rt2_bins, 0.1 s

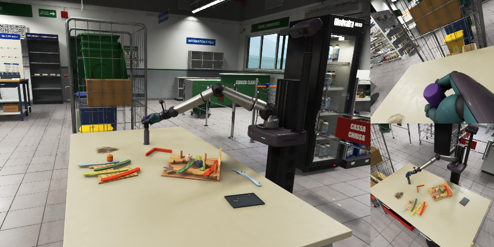R 770 -479 168, 88 1 -47, -1 -100 -3, 6, tips 16 39 122, 23 60 124, 6 61 124, -10 42 57, -21 41 52. Base. Camera 1209 1304 573, -39 -90 -22, -92 39 3

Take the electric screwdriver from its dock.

0 128 128 128 128 128 128 255 128 128 128 128 128 128 128 127 128 128 128 128 128 128 128 128 128 128
